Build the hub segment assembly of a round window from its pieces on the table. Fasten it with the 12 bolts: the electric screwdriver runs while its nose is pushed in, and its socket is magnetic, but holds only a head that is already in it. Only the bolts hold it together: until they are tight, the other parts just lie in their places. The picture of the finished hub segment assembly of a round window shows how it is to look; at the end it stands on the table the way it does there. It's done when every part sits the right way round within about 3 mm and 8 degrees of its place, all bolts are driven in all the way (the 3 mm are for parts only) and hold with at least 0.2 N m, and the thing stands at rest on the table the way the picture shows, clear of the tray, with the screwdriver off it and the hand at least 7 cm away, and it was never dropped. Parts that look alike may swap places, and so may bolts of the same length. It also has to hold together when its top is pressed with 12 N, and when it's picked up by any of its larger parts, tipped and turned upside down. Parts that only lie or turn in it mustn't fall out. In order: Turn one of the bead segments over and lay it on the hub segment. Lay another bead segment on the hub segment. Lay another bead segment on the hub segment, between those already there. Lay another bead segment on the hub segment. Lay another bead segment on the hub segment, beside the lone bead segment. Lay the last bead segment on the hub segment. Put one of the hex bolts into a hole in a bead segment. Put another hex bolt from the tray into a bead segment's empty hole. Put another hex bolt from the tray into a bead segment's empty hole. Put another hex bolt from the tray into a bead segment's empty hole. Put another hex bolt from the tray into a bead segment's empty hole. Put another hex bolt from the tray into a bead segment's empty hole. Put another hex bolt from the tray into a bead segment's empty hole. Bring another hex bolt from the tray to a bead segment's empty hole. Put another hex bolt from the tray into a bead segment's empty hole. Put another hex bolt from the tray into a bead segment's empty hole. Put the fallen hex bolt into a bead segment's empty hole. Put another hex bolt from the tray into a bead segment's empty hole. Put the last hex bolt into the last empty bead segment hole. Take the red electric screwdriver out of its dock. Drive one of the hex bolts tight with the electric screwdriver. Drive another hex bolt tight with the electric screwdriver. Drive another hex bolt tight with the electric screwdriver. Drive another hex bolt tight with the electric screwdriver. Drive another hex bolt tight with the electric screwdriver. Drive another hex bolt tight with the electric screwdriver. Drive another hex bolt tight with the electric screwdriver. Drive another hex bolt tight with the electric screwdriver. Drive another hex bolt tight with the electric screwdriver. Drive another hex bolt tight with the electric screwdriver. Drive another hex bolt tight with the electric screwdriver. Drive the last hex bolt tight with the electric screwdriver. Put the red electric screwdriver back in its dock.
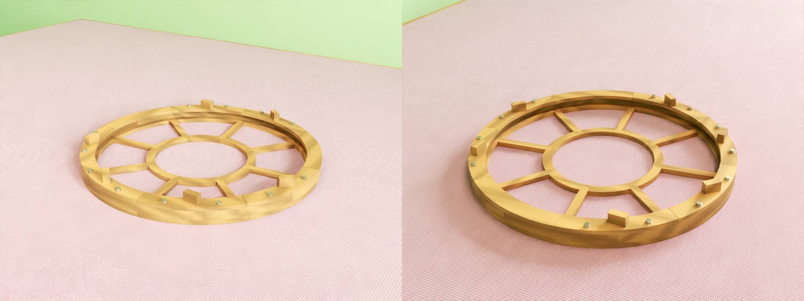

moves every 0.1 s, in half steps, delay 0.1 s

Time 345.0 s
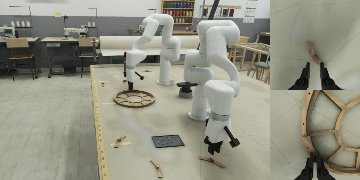C521 R494653661500600500469500405007e557524708 L589647451499600500409500458024e597525537

R500510500
R500500500
R500500500500500500500
hold
R500500500
hold
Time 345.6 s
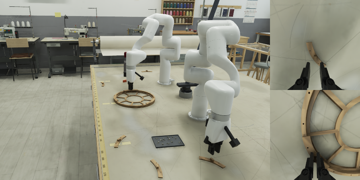C521 R494653661500600500468500405007e557524707 L589647451499600500409500458024e597525537

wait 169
R500500500500500500517
hold
hold
hold
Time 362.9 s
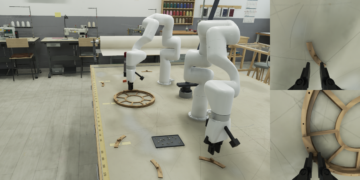C521 R494653661500600500468500405017e557524707 L589647451499600500409500458024e597525537

hold
R500494500
R498486502
R489474505500506500500
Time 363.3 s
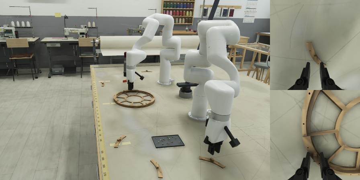C521 R494652661500600500468500405024e557524708 L589647451499600500409500458024e597525537

R479466509500512500500
R461460517500524500500
R448462525500536500500
R437466532500544500500
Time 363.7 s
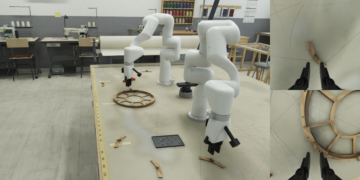C521 R488645664499600500456499410024e558523712 L589647451499600500409500458024e597525537

R432472539500548498500
R432478543500548498500
R427480545502548500500
R427486545502548500500
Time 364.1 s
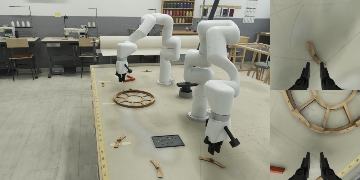C521 R473639672500600499428499431024e556523711 L589647451500600500409500458024e597525537

R427492547500548500500
R429494551500548500500
R435494552500546500500
R436498554500548500500
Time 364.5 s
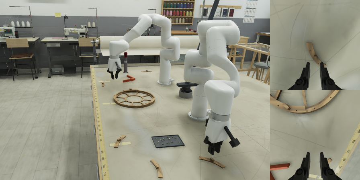C521 R458638682500600500408500460024e550526706 L589647451500600500409500458024e597525537

R438504556500548502500e466522469
R440508555500546500500
R440508555500546500500
R442512557502548500500
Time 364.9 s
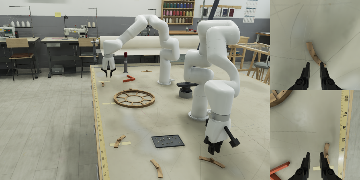C521 R445638694500600500400500494024e542530700 L589647451500600500409500458024e597525537

R449518552502544500500
R458522545500540502500
R467524536500534502500
R481524520500520500500
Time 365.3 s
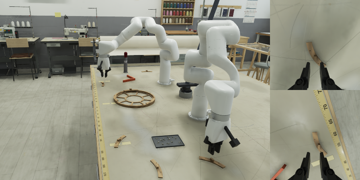C521 R435642705500600500403500526024e532537696 L589647451500600500409500458024e597525537

R491520509
R496512503
R498508500
hold
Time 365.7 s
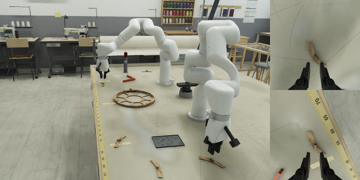C521 R433646707501600500405500532024e528540695 L589647451500600500409500458024e597525537

hold
R500500500
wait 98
R500510500
R498522498
R500532498500500500500
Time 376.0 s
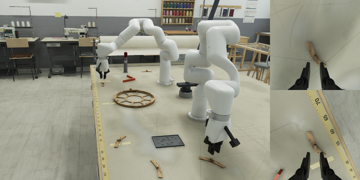C521 R432647707500600500405500532024e528540695 L589647451499600500409500458024e597525537

R498530498
R500530500
R500528498
R498522500e493512491
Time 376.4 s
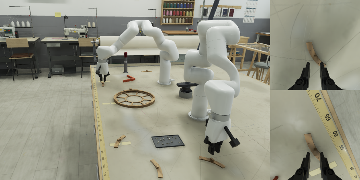C521 R432653706500600501405500532024e525543694 L589647451500600500409500458024e597525537

R498518500
R500510500
R500506500
hold
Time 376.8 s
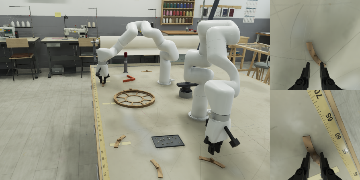C521 R432657706500600500405500532024e524545693 L589647451500600500409500458024e597525537

R500502498
R500500500500500500476
R500500500
hold
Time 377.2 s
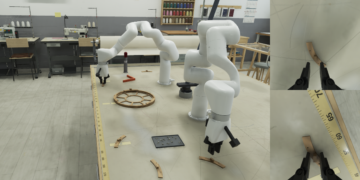C521 R432658706500600500405500532024e524545693 L589647451499600500409500458024e597525537

hold
hold
hold
hold
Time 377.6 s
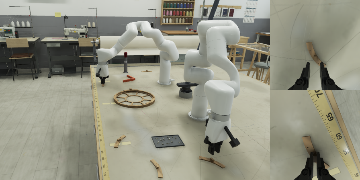C521 R432658706500600500405500532007e524545693 L589647451499600500409500458024e597525537

hold
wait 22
R502494498
R505486495
R510474483
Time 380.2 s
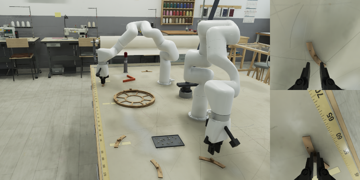C521 R432657706500600500405500532007e524545693 L589647451499600500409500458024e597525537

R520468468
R533464448
R549468434
R559472425e557468494
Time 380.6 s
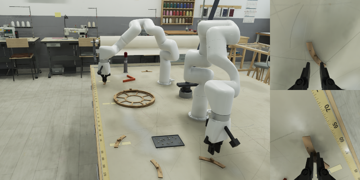C521 R438650698500600500405500532007e530540693 L589647451499600500409499458024e597525537

R564478426
R568482426
R568484426
R573486425500498500500
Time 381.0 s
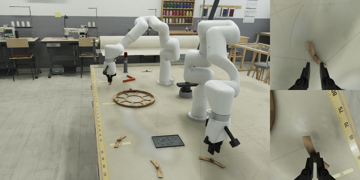C521 R452645682500600500405500532007e542533693 L589647451499600500409499458024e597525537

R576490431
R575490437e544480520
R579488436
R583490437
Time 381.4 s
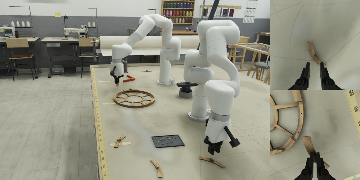C521 R468643667500600500405500531007e552528697 L589647451499600500409499458024e597525537

R585490441
R588494443
R590496444
R590500449
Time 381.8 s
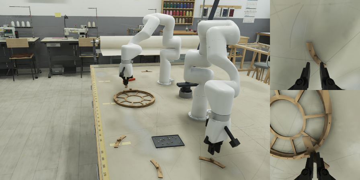C521 R487641654499600500405499531007e559524705 L589647451499600500409500458024e597525537

R591500454
R597500455
R594500458
R596504460
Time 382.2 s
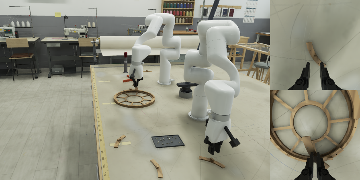C521 R506641644500600500405499531007e561522712 L589647451499600500409500458024e597525537

R598510463
R593516468
R585518471
R573524480
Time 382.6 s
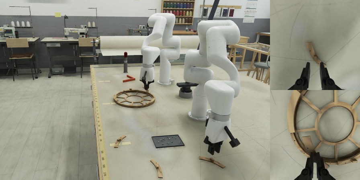C521 R526643637500600500405500531007e563522714 L589647451499600500409500458024e597525537

R554526485
R531524492
R515518494
R506512499
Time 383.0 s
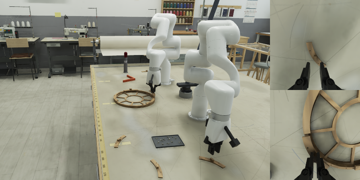C521 R537649634500600501405500531007e565522711 L589647451499600500409500458024e597525537

R502506498
hold
hold
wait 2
R500500500
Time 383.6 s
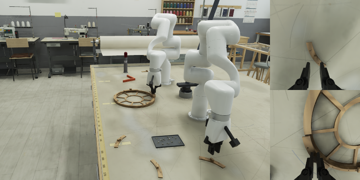C521 R537650634500600500405500531007e565522709 L589647451499600500409500458024e597525537

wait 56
R500506500500500498500
R500510500501502496500
R500512502
R500508500
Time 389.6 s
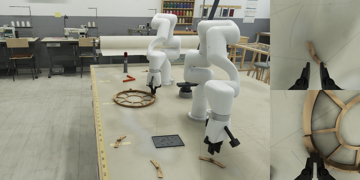C521 R537651634502600501405501532007e566523707 L589647451499600500409500458024e597525537

R502508500
R500504498
R498504498
hold
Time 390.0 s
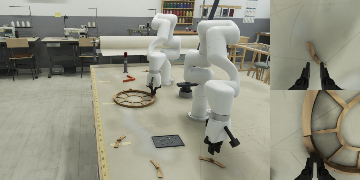C521 R537653634502600501405501532007e566523706 L589647451499600500409500458024e597525537

R498502500
R498500500
R496502499
hold
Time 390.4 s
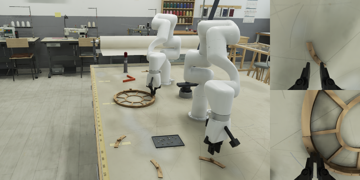C521 R537653633502600500405501532007e566523705 L589647451499600500409500458024e597525537

R500504502
R500504500
R500506500
R500508500
R500500500
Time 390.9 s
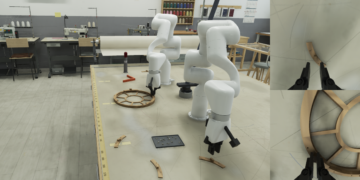C521 R536653633502600500405501532007e566523705 L589647451499600500409500458024e597525537

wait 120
R500500500500500500517
hold
hold
hold
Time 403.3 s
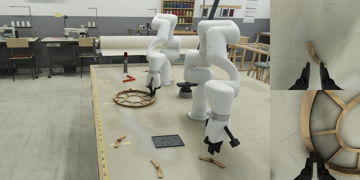C521 R536653633502600501405501532013e566523705 L589647451499600500409500458024e597525537

hold
hold
hold
R500496502
R497488504
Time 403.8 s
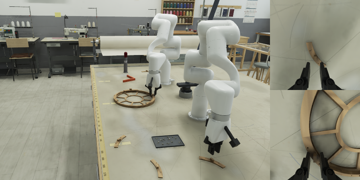C521 R536653633502600501405501532024e566523705 L589647451499600500409500458024e597525537

R486478512500502500500
R474472525500506500500
R460472539500512500500
R451474550500518500500
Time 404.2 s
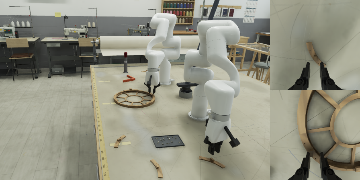C521 R533649636501600500406501534024e564522711 L589647451499600500409500458024e597525537

R443474563500522500500
R444476573500524500500
R443480581502526500500
R444482583502524500500
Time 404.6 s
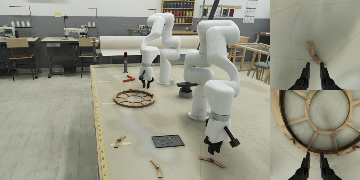C521 R522644649501600499412501548024e562522725 L589647451499600500409500458024e597525537

R450484586502524500500
R454488589500524500500e513512566
R458492589500522500500
R459492591502522500500
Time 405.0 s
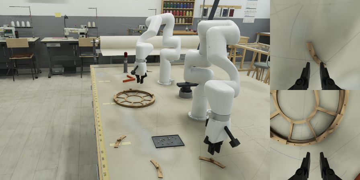C521 R511640668501600499422501563024e564523740 L589647451499600500409500458024e597525537

R463492592502522500500
R467494596502522500500
R475496598502522500500e541518540
R480496600502522500500
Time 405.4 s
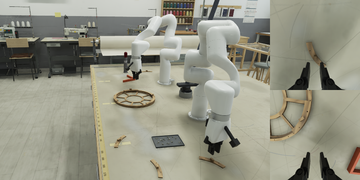C521 R503639688501600499433501574024e572526750 L589647451499600500409500458024e597525537

R482494601502522500500
R484498601502522500500
R487498599502522500500
R491498600502522500500e543514508
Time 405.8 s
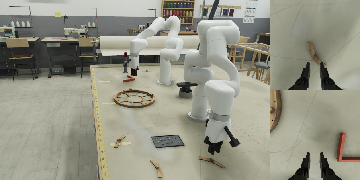C521 R499638709501600499446501584024e582530756 L589647451499600500409500458024e597525537

R495496598502520500500
R500494603502522500500
R506496602500522500500
R509498596500520500500e535512495
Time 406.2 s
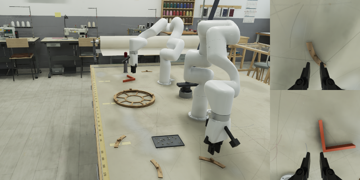C521 R499637731501600499461501592024e592534757 L589647451499600500409500458024e597525537

R511498596502520500500
R513496597502522500500
R519500597502524500500
R525502598502522500500e520504489
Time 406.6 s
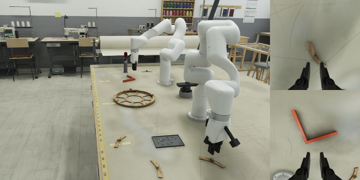C521 R501637752500600499475501597024e600536755 L589647451499600500409500458024e597525537

R530504595502522498500
R532502595500524500500
R535504587500522500500
R540502592502524500500e513502490
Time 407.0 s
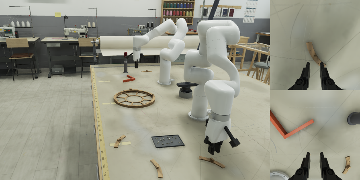C521 R507637772500600499492501600024e603536752 L589647451499600500409500458024e597525537

R543504585502522500500
R549508585502524500500
R552510582500524500500
R554508582500526500500
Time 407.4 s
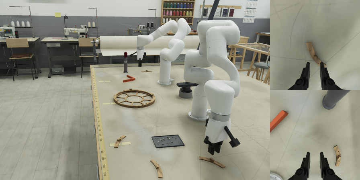C521 R517639791500600500510500600024e606536750 L589647451499600500409500458024e597525537

R557510574502526500500e504502499
R557514570502528500500
R549518557502524500500
R539520542502520498500
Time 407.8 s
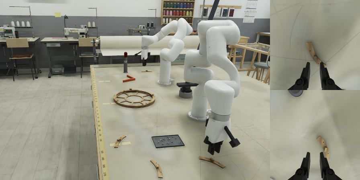C521 R529641808500600500530500596024e606536749 L589647451499600500409500458024e597525537

R527522526500514498500
R514518516
R505512505
R502506502
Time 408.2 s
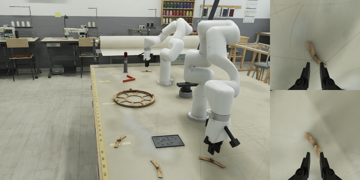C521 R535645814501600500539500592024e605536751 L589647451500600500409500458024e597525537

hold
hold
hold
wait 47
R500506500
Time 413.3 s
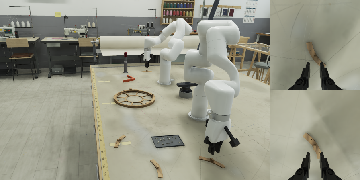C521 R535646815501600500539500592024e605536751 L589647451499600500409500458024e597525537

R498516500
R498526500
R496530499
R498530500
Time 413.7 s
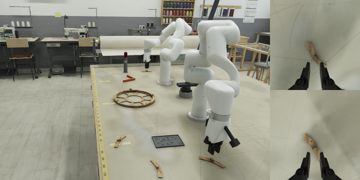C521 R535650815501600500539500592024e604537753 L589647451500600500409500458024e597525537

R498528500500500502500
R498524500
R498518498
R500514500
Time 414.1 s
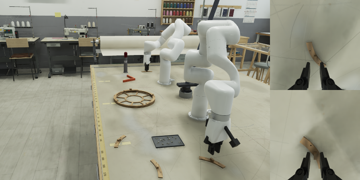C521 R534656814500600499539500592024e603538757 L589647451500600500409500458024e597525537

R502510500
hold
hold
R502500500500500500476
hold
